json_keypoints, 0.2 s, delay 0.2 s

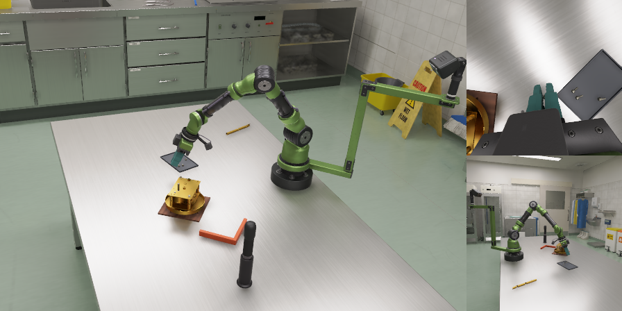R 192 -436 65, 14 -38 -92, -90 -43 4, 9. Camera 1715 333 1079, -82 -28 -50, -36 93 7
{"arm": {"points": [175.4, -391.3, 175.2, 205.3, -430.4, 64.8, 179.4, -442.6, 65.8]}}

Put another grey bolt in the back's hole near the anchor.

{"arm": {"points": [235.8, -312.9, 177.9, 270.8, -386.7, 89.0, 244.1, -394.4, 89.2]}}
